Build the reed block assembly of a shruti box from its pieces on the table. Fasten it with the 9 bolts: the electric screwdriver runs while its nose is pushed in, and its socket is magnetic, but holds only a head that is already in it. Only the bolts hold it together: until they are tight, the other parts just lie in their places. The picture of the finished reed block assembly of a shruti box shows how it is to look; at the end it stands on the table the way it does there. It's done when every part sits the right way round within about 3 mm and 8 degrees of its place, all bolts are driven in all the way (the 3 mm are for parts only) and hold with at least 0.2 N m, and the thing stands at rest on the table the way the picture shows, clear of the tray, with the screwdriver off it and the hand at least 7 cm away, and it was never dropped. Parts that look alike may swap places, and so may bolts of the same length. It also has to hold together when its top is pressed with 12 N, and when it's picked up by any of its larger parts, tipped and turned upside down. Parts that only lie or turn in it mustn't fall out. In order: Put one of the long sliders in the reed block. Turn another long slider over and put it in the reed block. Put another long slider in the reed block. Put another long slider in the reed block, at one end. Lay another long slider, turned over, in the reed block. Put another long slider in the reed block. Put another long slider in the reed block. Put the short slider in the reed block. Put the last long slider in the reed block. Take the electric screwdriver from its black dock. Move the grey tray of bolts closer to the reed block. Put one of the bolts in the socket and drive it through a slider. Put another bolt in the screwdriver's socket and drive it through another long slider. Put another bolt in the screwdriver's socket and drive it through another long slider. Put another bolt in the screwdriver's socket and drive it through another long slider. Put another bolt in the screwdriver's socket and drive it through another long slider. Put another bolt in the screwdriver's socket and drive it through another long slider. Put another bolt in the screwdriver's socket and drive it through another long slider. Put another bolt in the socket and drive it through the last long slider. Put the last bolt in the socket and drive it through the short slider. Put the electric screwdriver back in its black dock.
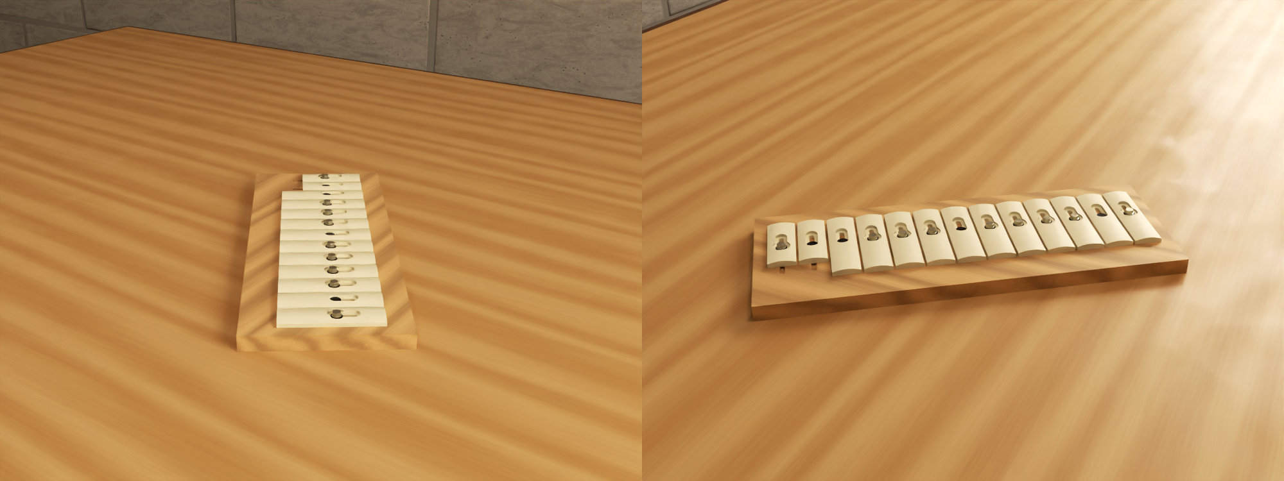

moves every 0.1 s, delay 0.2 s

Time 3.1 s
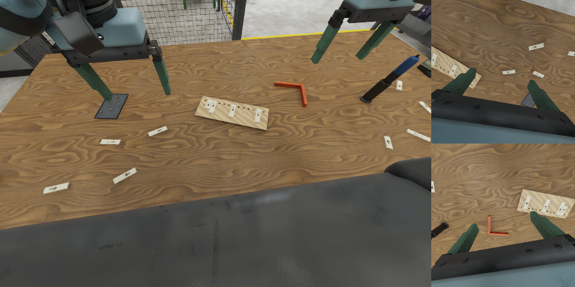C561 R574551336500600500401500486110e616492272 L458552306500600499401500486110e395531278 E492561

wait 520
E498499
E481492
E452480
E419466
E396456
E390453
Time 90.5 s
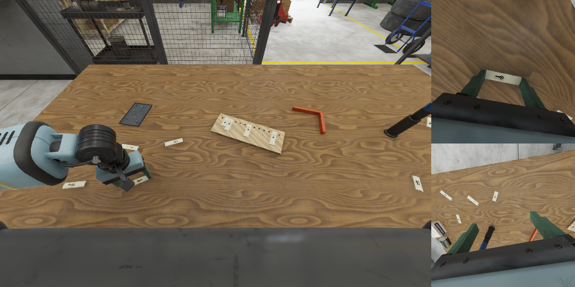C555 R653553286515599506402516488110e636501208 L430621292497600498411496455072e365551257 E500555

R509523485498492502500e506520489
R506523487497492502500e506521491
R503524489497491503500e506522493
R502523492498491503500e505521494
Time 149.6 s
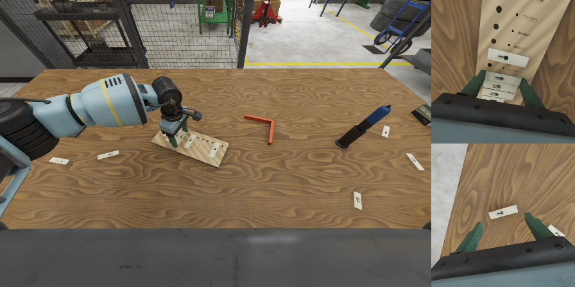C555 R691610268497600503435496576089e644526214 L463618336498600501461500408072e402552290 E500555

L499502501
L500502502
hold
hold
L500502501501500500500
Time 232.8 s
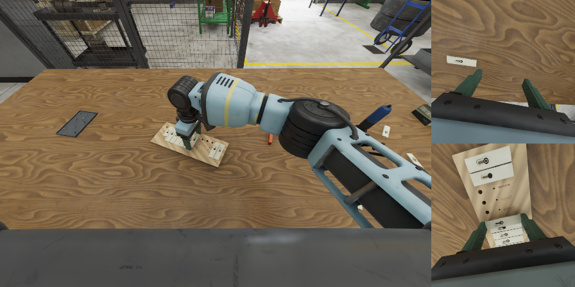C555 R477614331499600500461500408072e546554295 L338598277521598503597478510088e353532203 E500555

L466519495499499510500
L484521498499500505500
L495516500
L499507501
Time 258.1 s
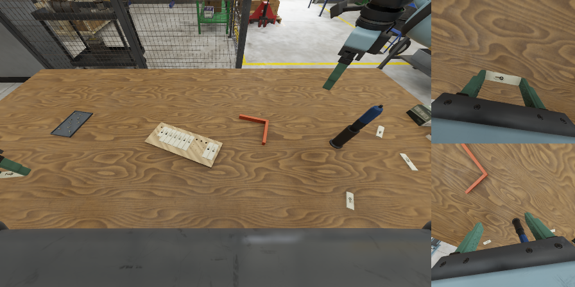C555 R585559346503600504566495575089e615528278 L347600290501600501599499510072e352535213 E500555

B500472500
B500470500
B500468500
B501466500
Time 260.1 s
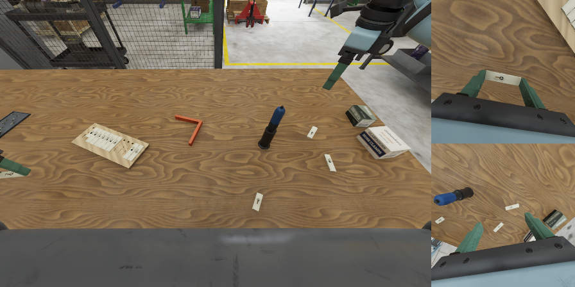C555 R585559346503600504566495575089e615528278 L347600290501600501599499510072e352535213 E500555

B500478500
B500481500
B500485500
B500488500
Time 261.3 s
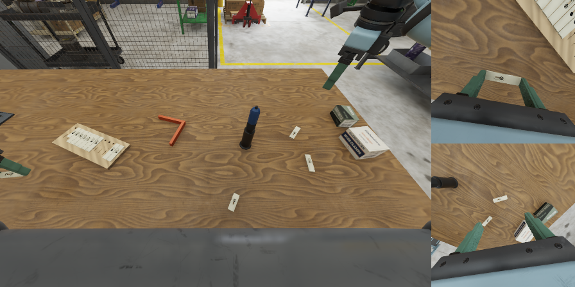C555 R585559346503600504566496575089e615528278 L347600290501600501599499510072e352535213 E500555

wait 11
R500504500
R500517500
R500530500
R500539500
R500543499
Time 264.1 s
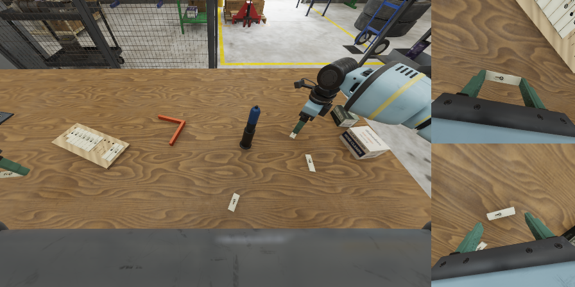C555 R585608346503600503566496575089e617549275 L347600290501600501599499510072e352535212 E500555

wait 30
R500500500500500500503
R500507500500499500500e499499500
R498517500500497500493
R498520500500497500500
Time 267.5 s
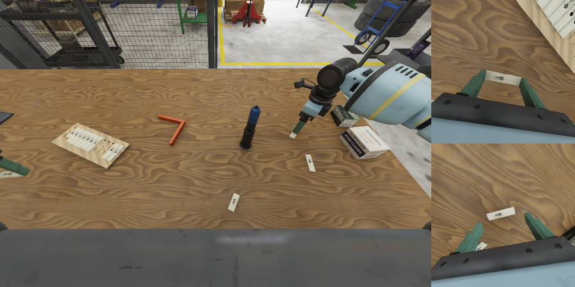C555 R585608346503600503566496575092e617549275 L347600290501600501599499510072e352535212 E500555

R499518499500498500491
R500514499
R499512499
R500508499
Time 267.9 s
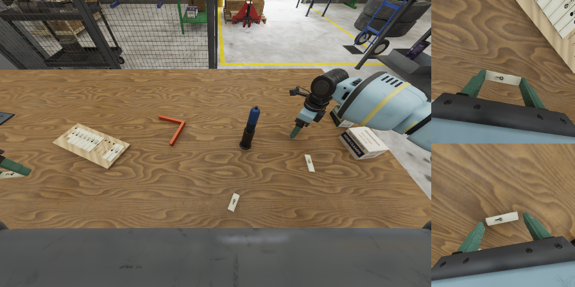C555 R584617346503600503564496577083e616553276 L347601290501600501599499510072e352535213 E500555

R500504500
hold
R500501500500500500486
hold
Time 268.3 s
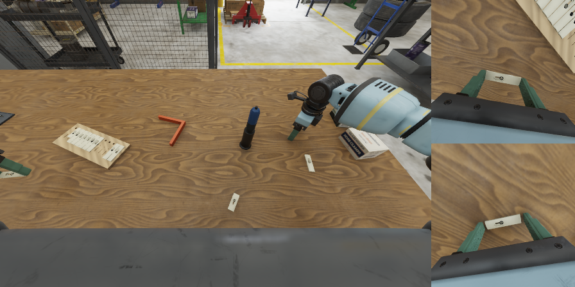C555 R584620346503600503564496577083e616554276 L347601290501600501599499510072e352535213 E500555

hold
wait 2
R501501501500500500496
hold
hold
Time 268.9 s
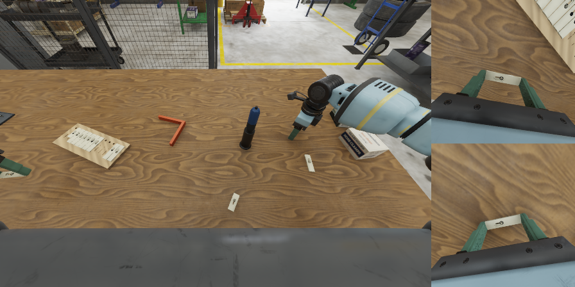C555 R584620346502600503564496577072e616554276 L347601290501600501599499510072e352535213 E500555

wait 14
R500498500 L502500503500504500500
R501489499 L511499513500518500500
R501478495 L521499523500533500500
R500474485 L527498528500542500500
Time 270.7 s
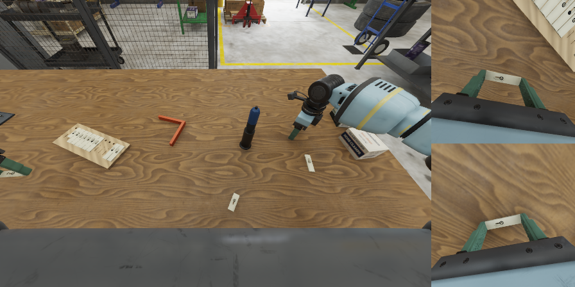C555 R584618346502600503563496577072e616553276 L349600292501600501600499498072e352536215 E500555

R499474475499500501500e518486486 L529498528500546500500
R500475468498500501500 L530500527500546500500
R500477465497500502500 L530503528500546501500
R500481470 L531506529500546501500
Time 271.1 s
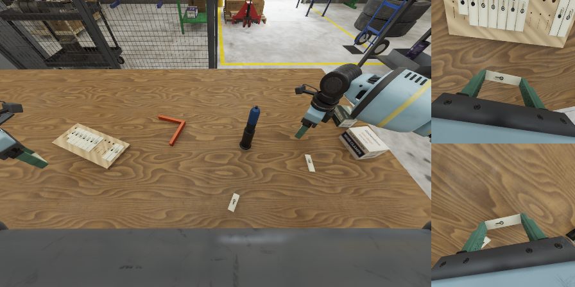C555 R584606336502600502563497577072e624548269 L362599304501600501577499436072e353542227 E500555

R501487478498500501500 L531509529500547500500e510512533
R500494489 L529510529500547500500
R500499497 L527512529501547500500
L525517527500545500500
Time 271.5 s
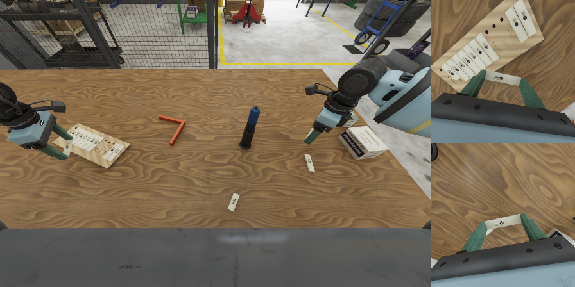C555 R585601327500600500564500577072e629546264 L374603316501600500524500403072e356548238 E500555

R500499500 L520518523500539500500
L513520514501523500500
L505519505501508500500
L501511501
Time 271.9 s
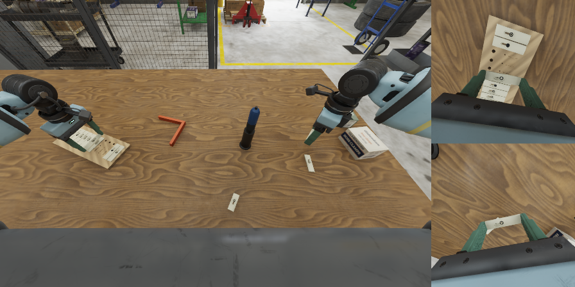C555 R584601326500600500564500577072e629546263 L384610326501600500463500407072e362554251 E500555

L500503500
hold
hold
L500500500
hold
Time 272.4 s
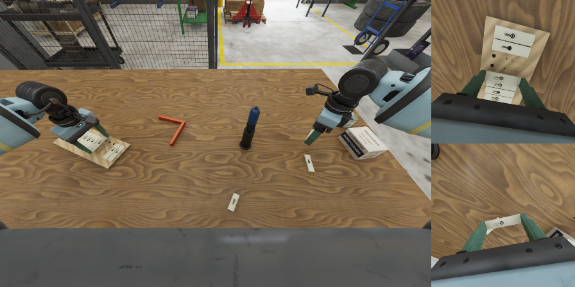C555 R584601326500600500564500577072e629546263 L384614327501600500461501408072e363556252 E500555

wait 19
L499501500
L497505499
L496507499499501501500
L497507500
L499505501500500500500
L499504500
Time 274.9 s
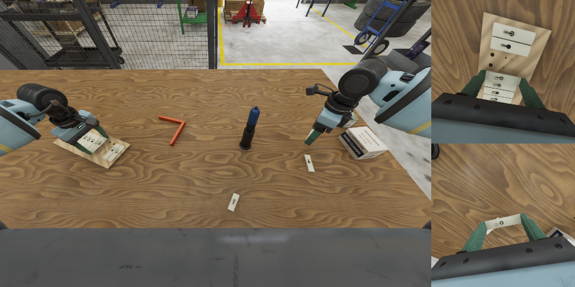C555 R584601326500600500564500577072e629546263 L383616327500600500460500408072e363556252 E500555

hold
L498501500
L498501501
L497501501
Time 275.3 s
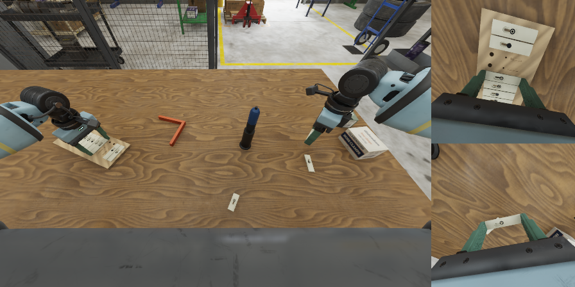C555 R584601326500600500564500577072e629546263 L383618327500600500460500408072e363557252 E500555

hold
L498501501
L499500500
L500500500
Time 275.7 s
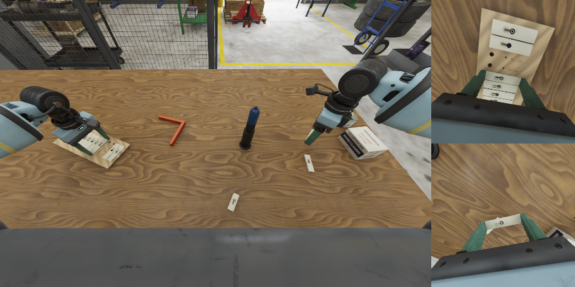C555 R584601326500600500564500577072e629546263 L383618327501600499460500408072e363557252 E500555

hold
L500501502
hold
L500501502
hold
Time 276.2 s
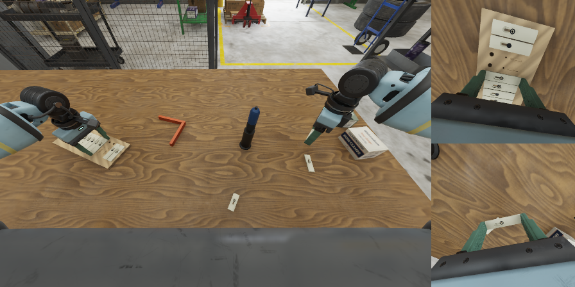C555 R584601326500600500564500577072e629546263 L383618327500600500460500408072e364557252 E500555

hold
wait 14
L500500502501500500514
L500500502501500500510
hold
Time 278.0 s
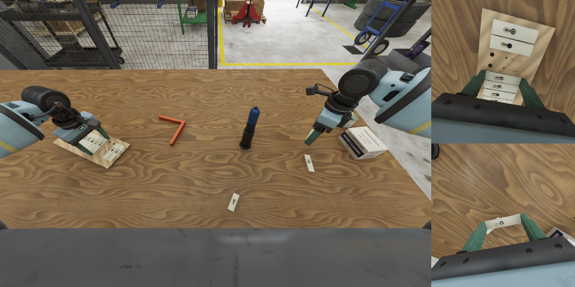C555 R584601326500600500564500577072e629546264 L383618327500600499460499408072e364557253 E500555

hold
hold
hold
hold
hold
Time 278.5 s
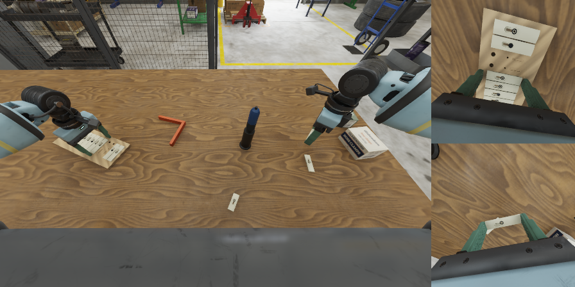C555 R584601326500600500564500577072e629546263 L383618327500600500460500408082e364557253 E500555

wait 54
L501497499
L504485498
L512476495500500500503e496489499
L528479490
L541486485500501500497
L546489482
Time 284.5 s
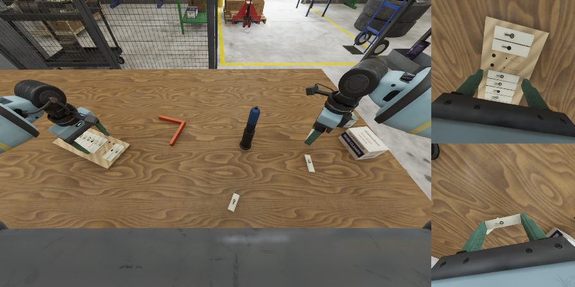C555 R584601326500600500564500577072e629546263 L385612326500600500460500408083e363554252 E500555

L548490480500501499500
L547489479500501499500
L547489480500501499500
L548490481
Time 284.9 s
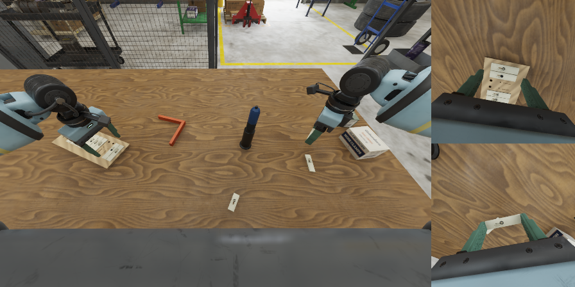C555 R584600326500600500564500577072e629545263 L405606318500600501459501409080e363553253 E500555

L548491481500501500497
L549493480
L547495480500501499500e517504522
L547496480500501499500
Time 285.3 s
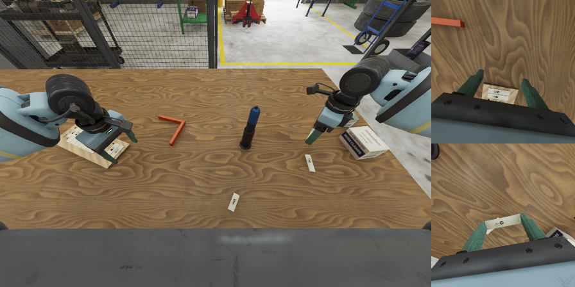C555 R584600326500600500564500577072e629546263 L426601309501600501458501409077e367555259 E500555

L546497481500501499500
L548499482500501499500
L549500482500501500497e533503529
L549502481500501500500e535498529
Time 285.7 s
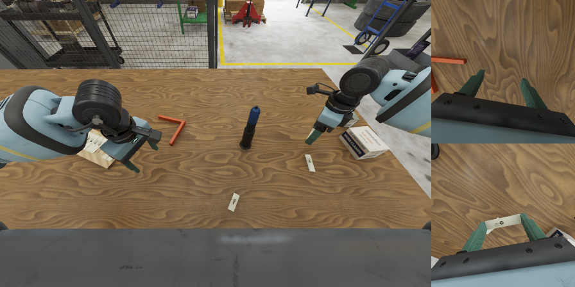C555 R584600326500600500564500577072e629545263 L447599300501600501457502410077e376558270 E500555

L548503481500501499500e536494528
R500501500 L548505480500501499500
L548506480
L549507480500501499500e547498521
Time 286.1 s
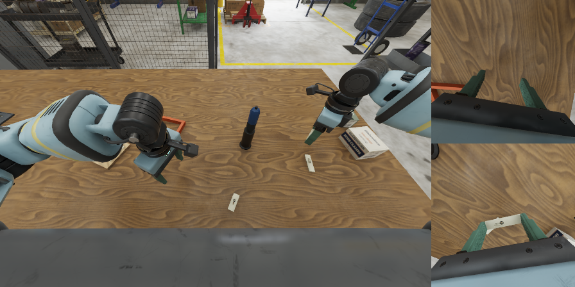C555 R584601326500600500564500577072e629546263 L469600292501600502455502411074e392558283 E500555

L548507480501501499497e548491519
L547505480501501499507
L547504481
L545505483500501499500
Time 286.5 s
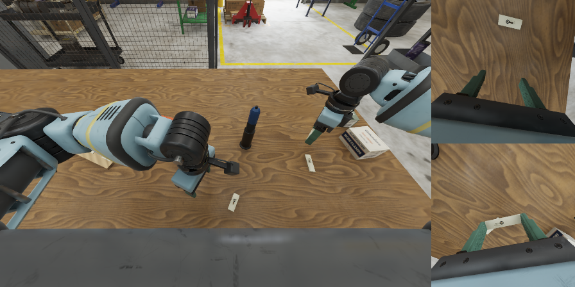C555 R584600326500600500564500577072e629546263 L490603283502600502454503411071e413557292 E500555

L538507486
L524513491500501500500
L511516496
L503510499
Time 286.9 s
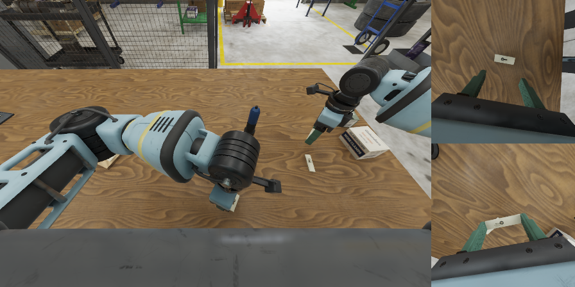C555 R584600326500600500564500577072e629546263 L510606275502600503453503412071e437561295 E500555

hold
hold
hold
hold
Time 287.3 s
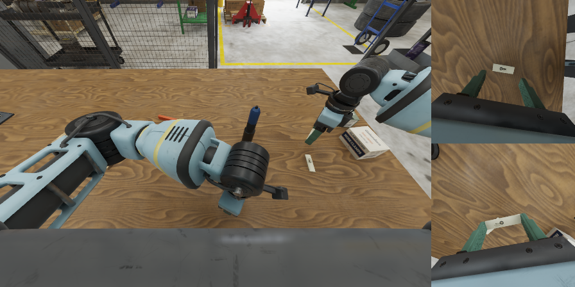C555 R584600326500600500564500577072e629546263 L512610274502600503453503412071e437562294 E500555

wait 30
L500502500500500500497
L502511500501498500507
L503519501501496500500
L503519500500496500500
L502515499500498499496
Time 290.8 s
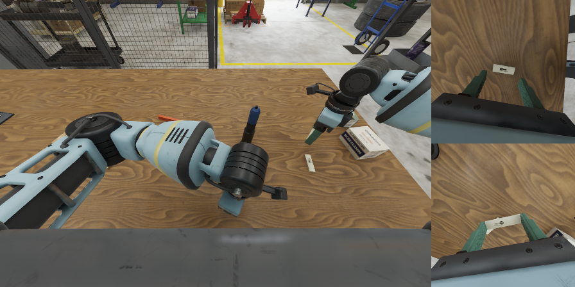C555 R584600326500600500564500577072e629546263 L512613274502600503454504411068e438564293 E500555

L501512500
L500510500
L500506500
hold
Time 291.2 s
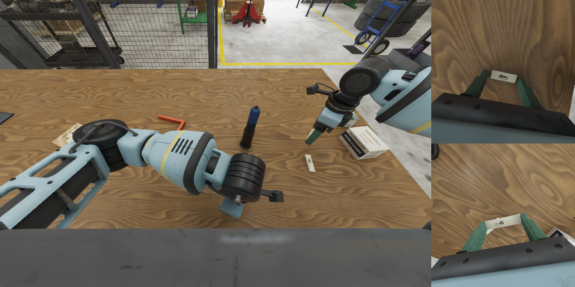C555 R584600326500600500564500577072e629546263 L513619274503600504457504410064e438567292 E500555

hold
L500501500500500500487
hold
hold
L500501500501500500496
